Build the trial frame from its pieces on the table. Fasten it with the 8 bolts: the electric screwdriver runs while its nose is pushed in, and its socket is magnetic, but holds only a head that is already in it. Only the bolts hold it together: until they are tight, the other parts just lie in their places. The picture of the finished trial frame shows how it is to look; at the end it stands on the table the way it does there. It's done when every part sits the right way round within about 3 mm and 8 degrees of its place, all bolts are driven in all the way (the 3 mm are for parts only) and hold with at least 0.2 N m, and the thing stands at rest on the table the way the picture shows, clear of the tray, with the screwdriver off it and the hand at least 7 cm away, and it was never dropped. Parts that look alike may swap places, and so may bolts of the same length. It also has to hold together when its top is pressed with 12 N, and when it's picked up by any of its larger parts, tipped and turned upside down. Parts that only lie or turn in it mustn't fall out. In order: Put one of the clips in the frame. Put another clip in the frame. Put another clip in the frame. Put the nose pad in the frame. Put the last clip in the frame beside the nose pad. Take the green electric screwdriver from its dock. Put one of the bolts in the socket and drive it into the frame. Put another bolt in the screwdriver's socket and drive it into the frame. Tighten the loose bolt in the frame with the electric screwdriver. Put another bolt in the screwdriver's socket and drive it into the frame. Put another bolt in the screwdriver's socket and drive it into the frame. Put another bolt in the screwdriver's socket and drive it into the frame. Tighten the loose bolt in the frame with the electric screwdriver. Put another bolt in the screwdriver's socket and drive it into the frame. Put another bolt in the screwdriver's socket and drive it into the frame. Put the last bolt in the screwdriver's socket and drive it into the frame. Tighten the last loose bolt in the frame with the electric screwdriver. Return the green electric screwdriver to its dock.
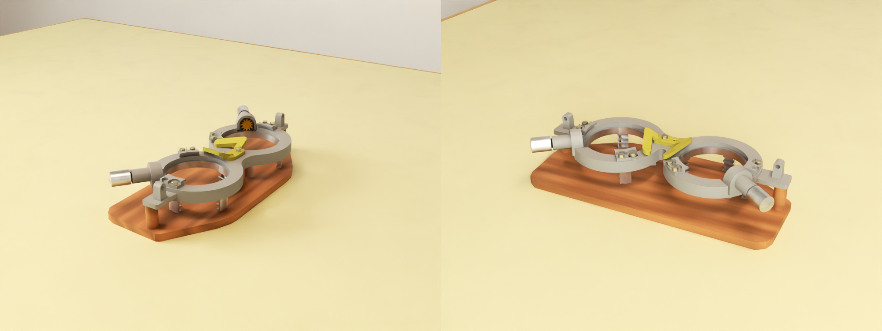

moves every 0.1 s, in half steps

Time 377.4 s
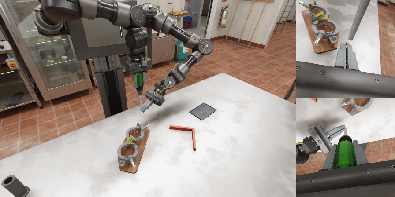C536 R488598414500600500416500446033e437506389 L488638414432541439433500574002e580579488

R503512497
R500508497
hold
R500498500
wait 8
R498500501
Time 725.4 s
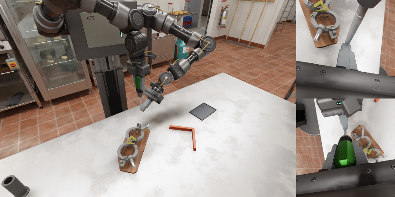C536 R488601414501600500572499431033e438498394 L488639414440558446433500574000e581574482

R500496500
hold
hold
L497502500500500500514
L499502498500500500512
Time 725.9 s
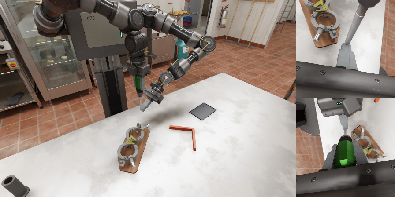C536 R488601414501600500572499431033e438498394 L488639414440558446433500574000e581574482

hold
hold
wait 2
L500500503
L503502503497500503500
L503506503492500506500
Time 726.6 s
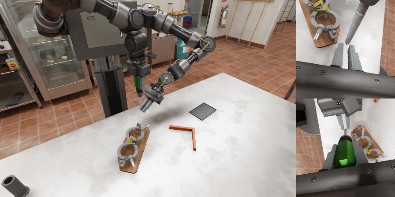C536 R488601414501600500572500431033e437498394 L488639414439558446433500574012e581575483

R498492501 L503512503489500512500
R498486501 L502514506487500516500
R498482501e497482505 L505514506486500514500
R498482501 L505512506487500513500
R500486500 L504508505492500509500
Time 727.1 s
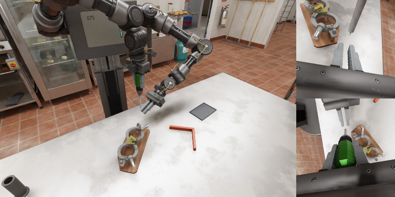C536 R488598414501600500572500431033e437495395 L490642415434545440433500574012e580580490

R500490500 L503504503495500504500
hold
L500500500498500501500
hold
R500498500
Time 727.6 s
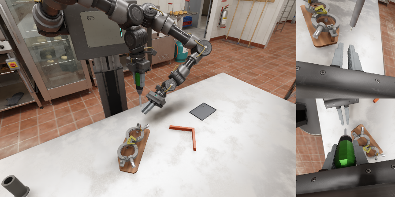C536 R488597414501600500572500431033e437495395 L490643416432540439433500574012e580581491

hold
hold
hold
hold
hold
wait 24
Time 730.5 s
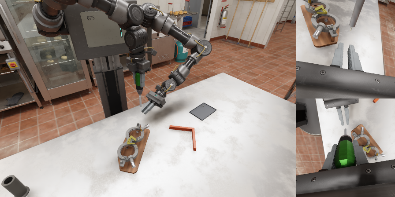C536 R488597414501600500572500431033e437495395 L490643416432540439433500574012e580581491

hold
hold
hold
hold
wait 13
R499498496500502500500 L500498503
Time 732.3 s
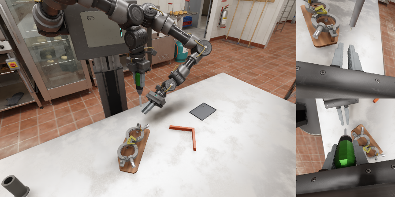C536 R488597414501600500572500431033e437495395 L490643416432540439433500574012e580581491

R495500488500506500500 L504498505
R491502474500514500500 L507494502502500499500
R487504459500520500500 L509486495503500497488
R481506440500530500500 L509476482503502497500
R476508424500538500500 L507468468503504495500
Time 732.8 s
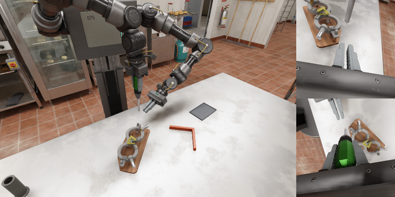C536 R485598405501600500561500420033e432497390 L492640415432542440434500575000e581578491

R471510412500542500500 L501462448505506493500
R470512408500544500500 L495462429506506492500
R470512411499544498500 L491472414508508491500
R470512413499544498500 L489484408507508489500
R474514425500538500500 L489494405507506489500e470476405
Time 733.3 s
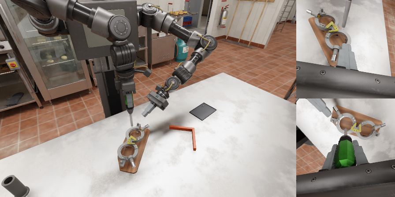C536 R477602381501600500523500403033e421502380 L491633395432550447439501579000e579571473

R477518438500530500500 L489502405508506491500
R483520457498522501500 L490506407508508491500
R490518472498514501500 L492510405507508489500
R496514485499508498500 L490514407505506491500
R499510496 L488520414506506492500
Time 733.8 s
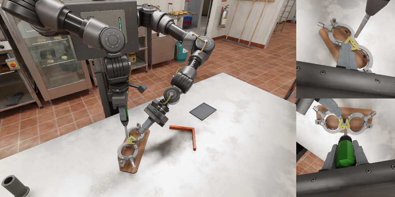C536 R473608370501600500504500400033e418508376 L488635369433559455444500583000e566567449

R501502502500500500500 L483526426506504492500
R500498503 L480530439504504492500
L483530457
L484522472
L486516486
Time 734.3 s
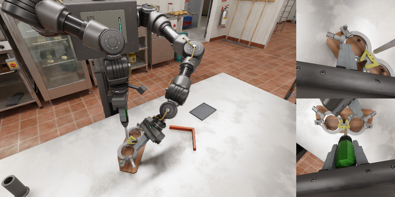C536 R473609370501600500504500400033e418509376 L484642354435564459447500585000e551568435

L489510493
L496506498
hold
hold
hold
hold
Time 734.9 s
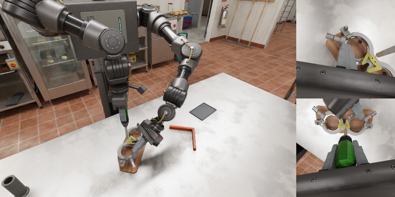C536 R474609370501600500504500400033e418509376 L482644353435564459447500585000e549570434

hold
hold
hold
hold
hold
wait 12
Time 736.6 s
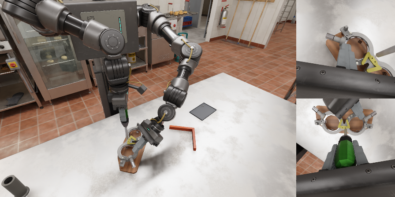C536 R474609370501600500504500400033e418509376 L482644353435564459447500585000e549570434

hold
hold
hold
hold
hold
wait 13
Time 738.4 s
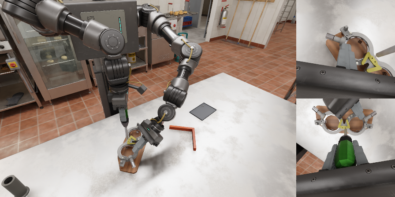C536 R474609370501600500504500400033e418509376 L482644353435564459447500585000e549570434

hold
hold
hold
hold
hold
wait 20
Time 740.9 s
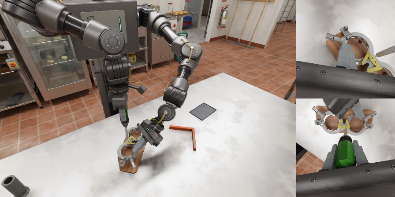C536 R474609370501600500504500400033e418509376 L482644353435564459447500585000e549570434

hold
hold
hold
hold
hold
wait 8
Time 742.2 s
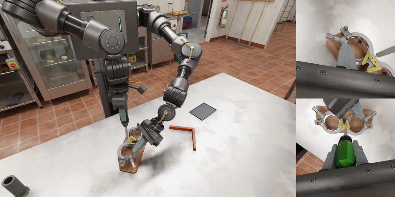C536 R474609370501600500504500400033e418509376 L482644353435564459447500585000e549570434

hold
hold
hold
hold
hold
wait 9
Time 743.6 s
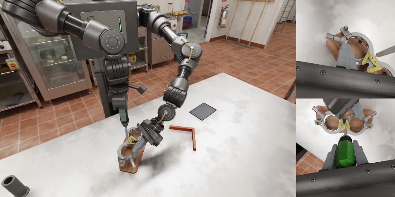C536 R474609370501600500504500400033e418509376 L482644353435564459447500585000e549570434

hold
hold
hold
hold
hold
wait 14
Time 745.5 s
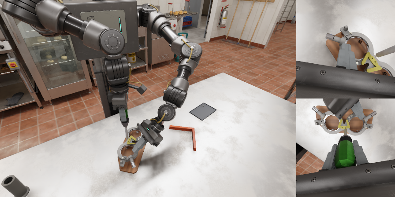C536 R474609370501600500504500400033e418509376 L482644353435564459447500585000e549570434

hold
hold
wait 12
R500498500
R501500502
R503504503
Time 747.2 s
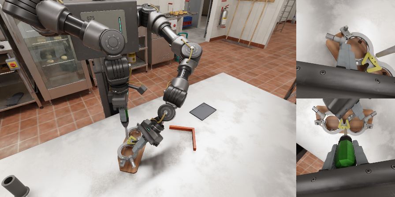C536 R474609370501600500504500400033e418509376 L482644353435564459447500585000e549570434

R503506503
R501506502
R500504503
R498502501
hold
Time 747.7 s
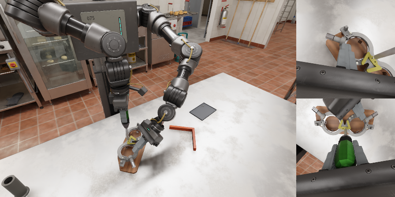C536 R474611370501600500504500400033e419510376 L482644353435564459447500585000e549570434

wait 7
R501498502
hold
R500500503
R498500501
R500500500
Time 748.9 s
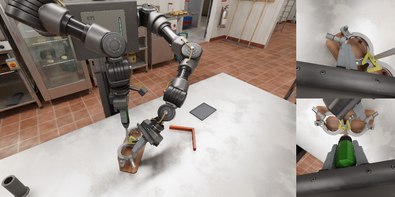C536 R474611370501600500504500400033e419511376 L482644353435564459447500585000e549570434

R500500500
R498500501
R498500501
R500500500
R500500500
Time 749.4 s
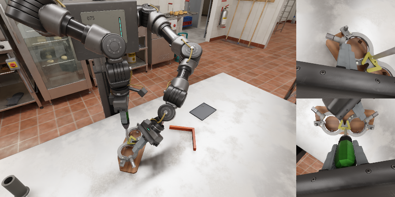C536 R474612370501600500504500400033e419511376 L482644353435564459447500585000e549570434

R500500500
R500502500
hold
R500500500
R501500502
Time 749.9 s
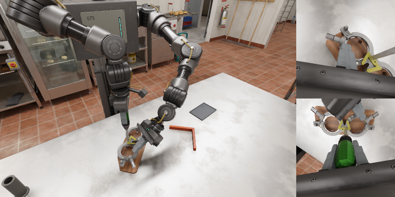C536 R474613370501600500504500400033e419512376 L482644353435564459447500585000e549570434

R500500503
hold
hold
R500500500
hold
